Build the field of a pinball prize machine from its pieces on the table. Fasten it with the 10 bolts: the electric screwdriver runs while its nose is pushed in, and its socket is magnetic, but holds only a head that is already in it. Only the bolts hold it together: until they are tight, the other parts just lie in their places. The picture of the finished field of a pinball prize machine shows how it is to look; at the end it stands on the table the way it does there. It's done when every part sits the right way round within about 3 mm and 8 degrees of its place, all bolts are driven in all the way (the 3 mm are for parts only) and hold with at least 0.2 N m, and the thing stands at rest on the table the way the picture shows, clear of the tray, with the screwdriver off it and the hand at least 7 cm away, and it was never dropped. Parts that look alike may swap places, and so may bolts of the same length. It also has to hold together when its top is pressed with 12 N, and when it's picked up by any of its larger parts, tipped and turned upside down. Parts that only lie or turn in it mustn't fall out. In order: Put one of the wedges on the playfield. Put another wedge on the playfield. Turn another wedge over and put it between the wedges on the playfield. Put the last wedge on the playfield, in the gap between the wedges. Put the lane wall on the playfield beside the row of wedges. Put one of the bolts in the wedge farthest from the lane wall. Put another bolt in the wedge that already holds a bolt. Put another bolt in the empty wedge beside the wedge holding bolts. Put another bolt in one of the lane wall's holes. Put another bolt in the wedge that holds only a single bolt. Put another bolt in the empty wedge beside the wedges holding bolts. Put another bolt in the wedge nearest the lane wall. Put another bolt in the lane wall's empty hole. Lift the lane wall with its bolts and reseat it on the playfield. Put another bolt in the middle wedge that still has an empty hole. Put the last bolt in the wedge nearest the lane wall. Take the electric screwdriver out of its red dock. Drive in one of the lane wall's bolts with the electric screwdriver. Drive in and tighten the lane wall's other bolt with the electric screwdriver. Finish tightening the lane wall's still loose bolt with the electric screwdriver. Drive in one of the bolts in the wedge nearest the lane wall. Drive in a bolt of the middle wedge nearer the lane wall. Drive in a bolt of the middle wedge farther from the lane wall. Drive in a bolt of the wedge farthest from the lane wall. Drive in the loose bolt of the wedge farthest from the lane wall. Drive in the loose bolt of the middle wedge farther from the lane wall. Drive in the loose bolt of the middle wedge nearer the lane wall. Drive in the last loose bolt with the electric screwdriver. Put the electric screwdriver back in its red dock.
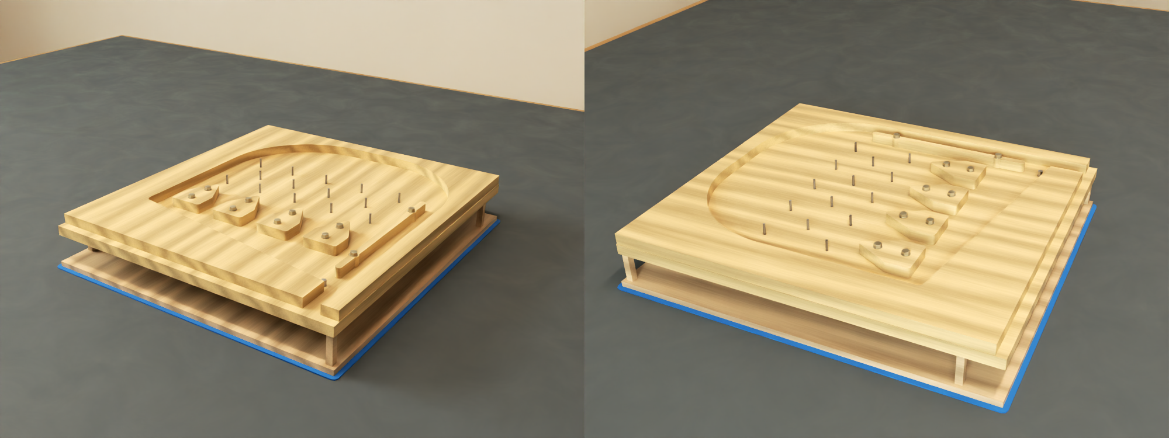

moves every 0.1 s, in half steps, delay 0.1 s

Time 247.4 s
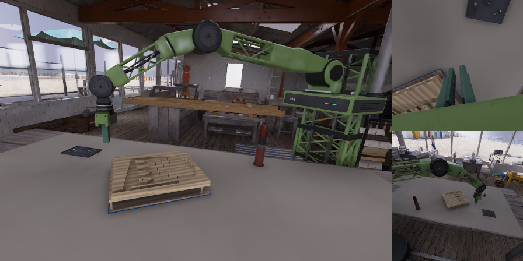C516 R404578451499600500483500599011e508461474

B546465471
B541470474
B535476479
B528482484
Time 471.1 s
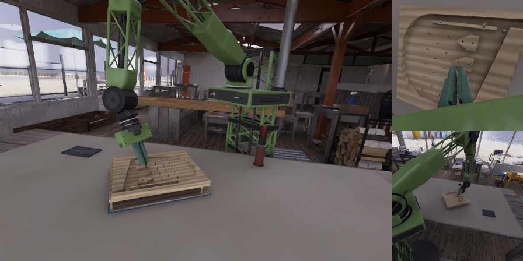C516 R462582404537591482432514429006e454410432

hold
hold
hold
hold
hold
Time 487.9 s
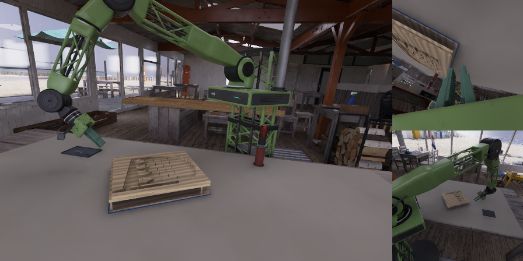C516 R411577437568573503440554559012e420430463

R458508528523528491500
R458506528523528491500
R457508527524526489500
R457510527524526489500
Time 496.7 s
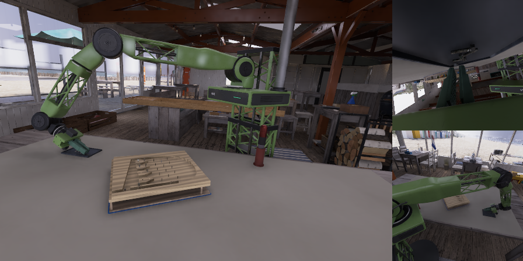C516 R383594459583553481523500597009e399470492

R500504500
R500504500
R500504500
hold
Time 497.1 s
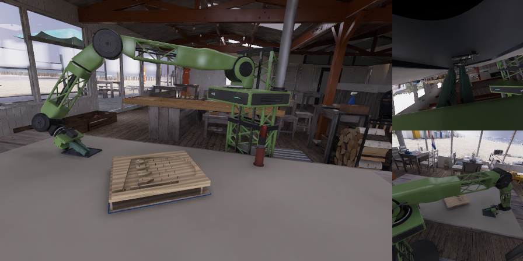C516 R383595459583553481523500597009e399471492

R500504500
R500504500499502502491
hold
R499504502500500500500
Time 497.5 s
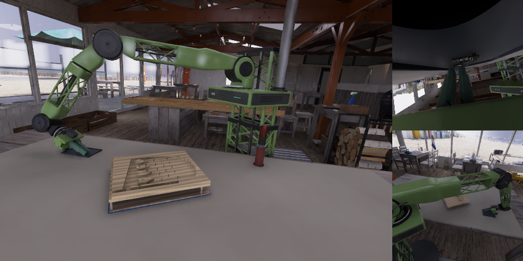C516 R383596459582553480523500597007e399471492

hold
hold
hold
hold
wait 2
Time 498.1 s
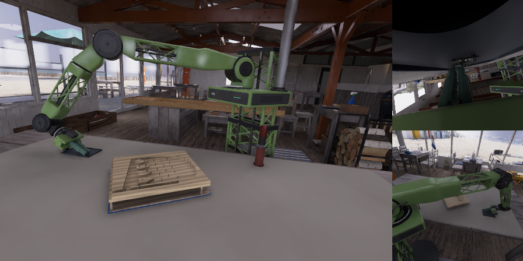C516 R383596459583553480523500597006e398471492

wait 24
R500500500
R500494500
R500482500
R500466500
R500458500
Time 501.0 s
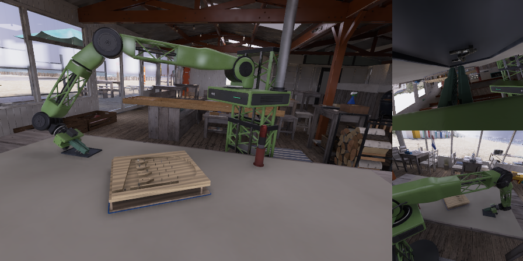C516 R383593459582553480523500597006e399469492

R498458499
R498464499
R500480500
hold
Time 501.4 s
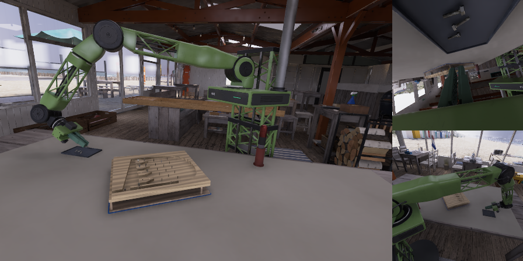C516 R383585459582553480523500597006e400461492

hold
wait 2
B498501499
B492507495
B484516489
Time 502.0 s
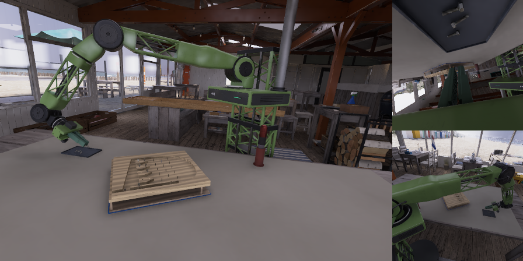C516 R383585459582553480523500597006e400461493

B474525483
B465531479
B458536475
B454540472
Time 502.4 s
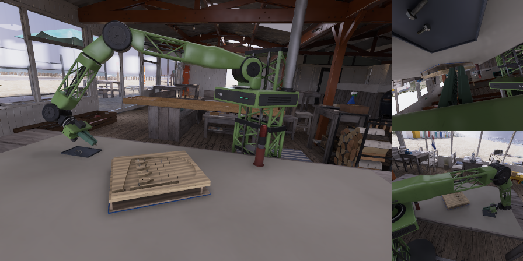C516 R392585465581553477528500596006e411461498

B451542470
B449541469
B449538470
B452534472
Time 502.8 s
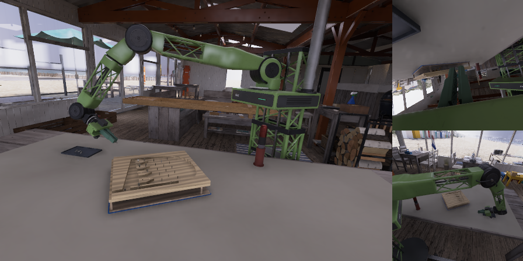C516 R412585476579553470536500593006e434461507

B457529476
B465523480
B474517485
B484510491
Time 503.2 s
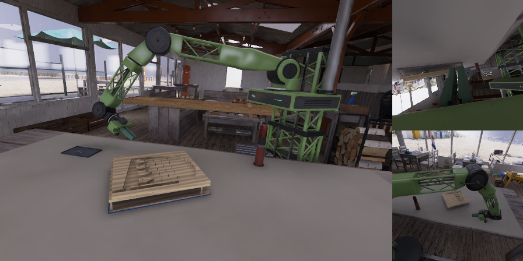C516 R430584487576553464543500590006e454461516

hold
hold
hold
hold
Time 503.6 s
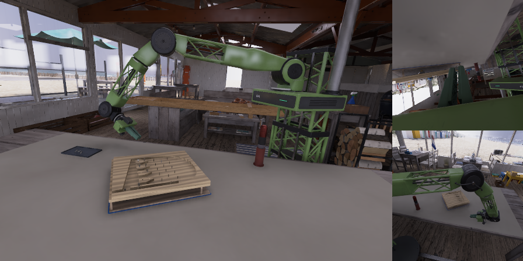C516 R434585489576553463544500590006e458461518

hold
hold
hold
hold
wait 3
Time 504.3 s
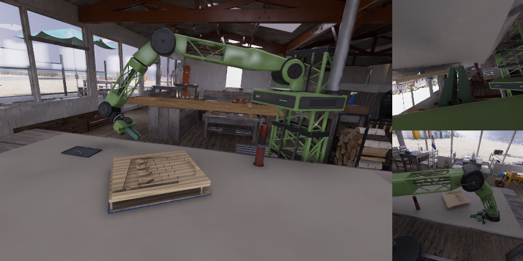C516 R434585489576553463544500590006e458461518

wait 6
R502498497499498502500
R503492488500496504500
R505488477496494509500
R509484468496488514500
R514484459494484517500
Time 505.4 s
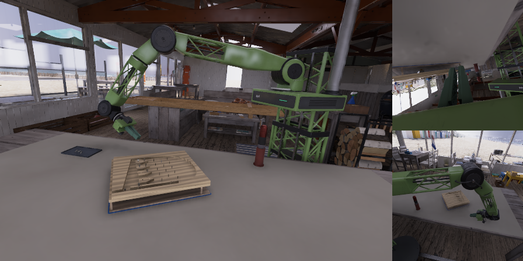C516 R435583486575555464542503591006e459458516

R516482446492482523500
R518484440490480527500
R518486435490478527500
R519490434490476527500
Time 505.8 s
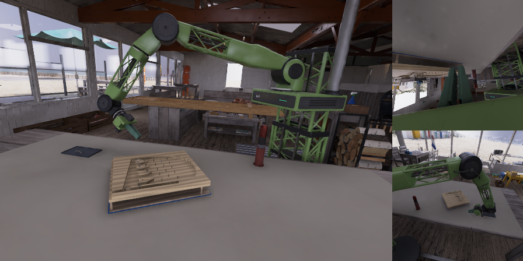C516 R438580476570565470528514595006e462446506

R519492434489476528500
R518492435489478528500
R516494434489478528500
R516496434490478527500
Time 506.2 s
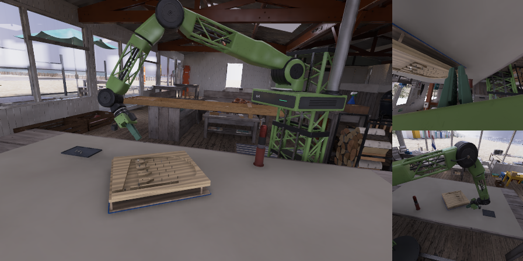C516 R442578462560576475507525596006e468435493

R518496435490478527500
R518496435489478528500
R517494433489478528500
R517496433491478528500
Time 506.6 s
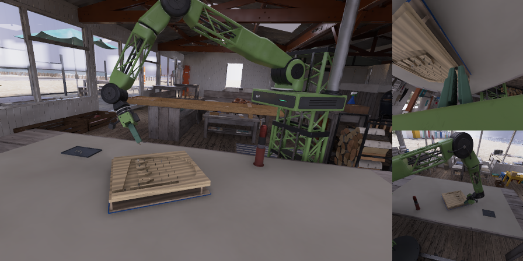C516 R446577448548585478485532593006e474426481

R517498433490478527500
R517500433489478528500
R516500434489478528500
R519498434489478528500
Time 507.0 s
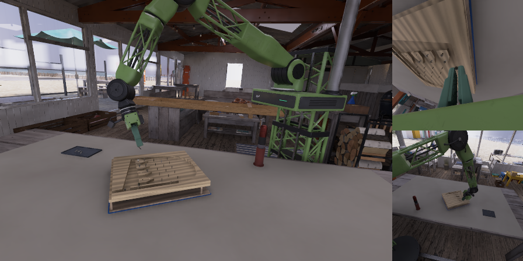C516 R449577433533592478464534587006e482419470

R519500434490478527500
R516502434490478527500
R517502433489478528500
R517502433489478528500
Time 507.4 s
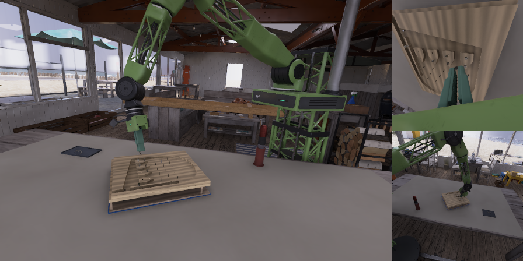C516 R453577419519595475443531576006e489414459

R517504433489478528500
R517508433490478527500
R517510433490478527500
R518512435488480526500
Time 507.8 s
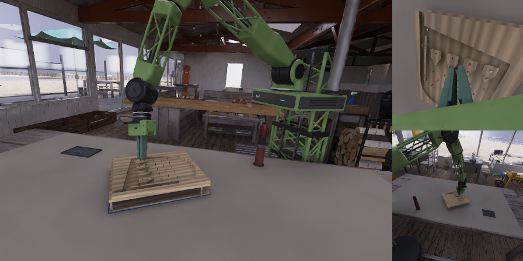C516 R457578405504595470426523563006e495412449

R516514442489484524500
R512514448490482522500
R512516453492482519500
R507514467495488516500
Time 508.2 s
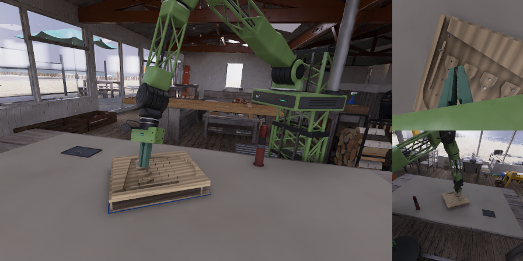C516 R460580393493593463415514552006e499414441

R503506485497494508500
hold
hold
hold
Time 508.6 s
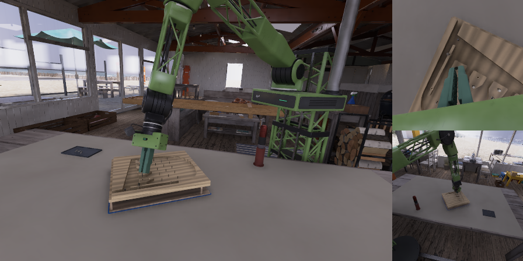C516 R462582389489591461412509546006e501416438

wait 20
R500502500
R500504500
R500508500
R499508502
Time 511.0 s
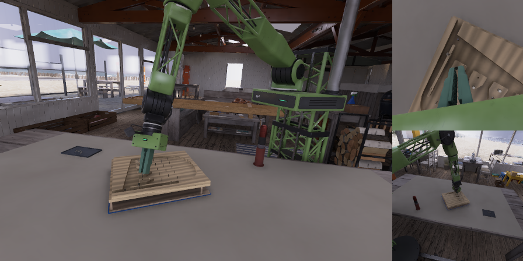C516 R462583389489591461412509546006e501416438

R499508502
R500508500
R500508500499500502500
R500506500
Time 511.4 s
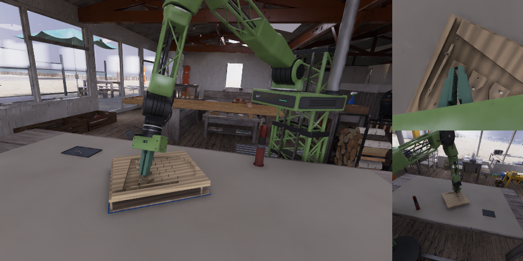C516 R461585389489591461412509546006e500418437

R500504500
R500504500
hold
hold
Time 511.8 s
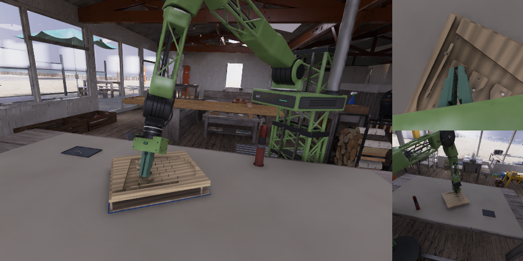C516 R462586389488591460412509546006e500419437

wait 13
R500502500
R500502500500500500514
R500502500500500500506
hold
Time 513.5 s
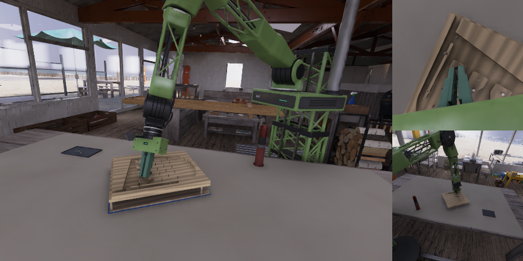C516 R461586389488591460412509546012e499419437

hold
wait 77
R500492500
R500482500
R495472504498504496500
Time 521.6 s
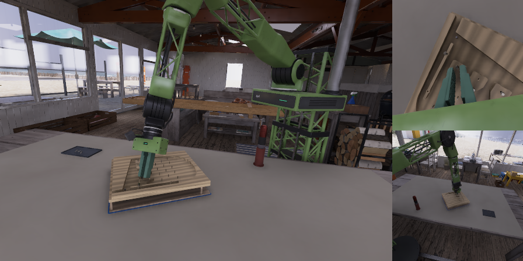C516 R461586389488591460412509546012e500419437

R489468510498508492500
R479468517498512489500
R472468525498516484500
R465476532496522481500
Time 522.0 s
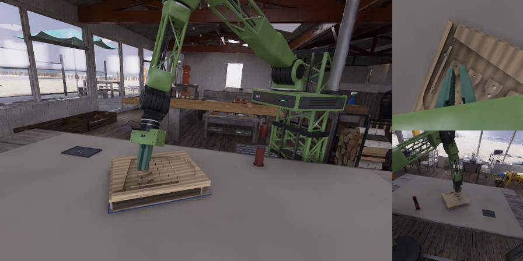C516 R459579391490591460415514550012e500414441

R461484539496526476500
R457492541495528475500
R455496540495528475500
R455498540495528475500
